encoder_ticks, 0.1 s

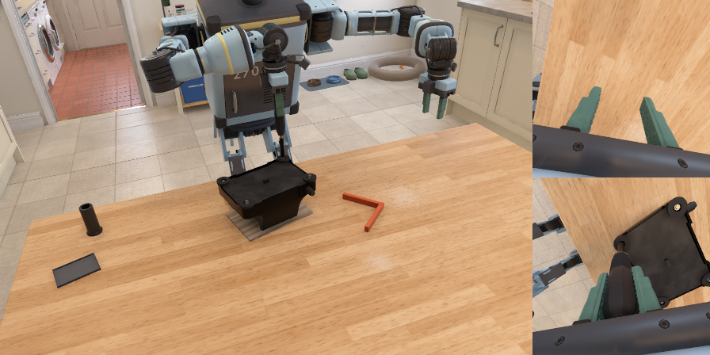R joints 113 20 -80 108 96 -98 6, 403 -33 1060, -1 2 -100, 99 -12 -2, 29. L joints 94 82 -77 102 -93 87 -59, 418 500 952, 0 1 -100, 98 18 0, 51. Torso joints 458. Base. Camera 1506 -374 1550, -82 21 -53, 29 95 -7
3333,2277,1132,3275,3146,933,2111,29,3113,2976,1166,3212,987,3033,1373,51,458,0,0,2048

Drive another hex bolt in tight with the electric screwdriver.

3328,2278,1129,3276,3142,936,2110,0,3112,2978,1167,3215,986,3029,1374,51,457,0,0,2048
